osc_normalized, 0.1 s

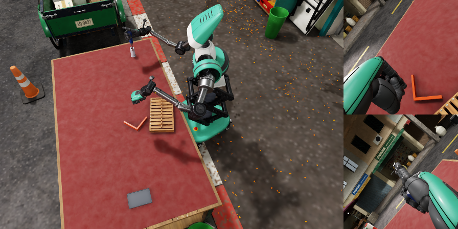R 648 -276 314, 35 93 11, 93 -36 10, 0, tips 67 95 80, 21 42 79, 5 36 74, -12 33 68, -28 42 73. L 542 349 261, 0 -1 -100, -97 26 0, 0, tips 21 -44 80, 17 -47 124, 6 -43 74, -9 -40 66, -23 -39 60. Base. Camera 344 1369 1579, -1 -56 -83, -100 5 -2

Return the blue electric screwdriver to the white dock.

[0.037, -0.087, -0.009, 0.005, 0.002, -0.107, 1.00, 0.000, 0.000, 0.000, 0.000, 0.000, 0.000, 0.000, 0.000, 0.000, 0.000, 0.000, 0.000, 0.000, 0.000, 0.000, 0.000, 0.000, 0.000, 0.000, 0.000, 0.000, 1.00, 0.000, 0.000, 0.000, 0.000, 0.000, 0.000, 0.000, 0.000, 0.000, 0.000, 0.000, 0.000, 0.000, 0.000, 0.000, 0.000, 0.000, 0.000]
